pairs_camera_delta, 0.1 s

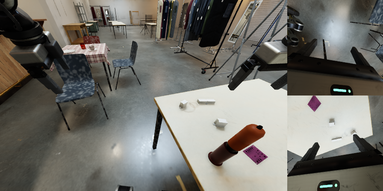R 338 -31 291, 11 60 79, -99 1 12, 110. L -282 -64 330, -8 59 80, -25 -79 56, 110. Base. Head 5 40. Camera 429, 0 -76 -64

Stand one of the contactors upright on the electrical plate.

R: position x=+0 y=+0 z=-1 rotation rx=+0.1 ry=+0.0 rz=+0.0 | L: position x=+0 y=+0 z=-1 rotation rx=+0.1 ry=+0.0 rz=+0.0 | base forward=+3 left=+0 turn_left=-0.1
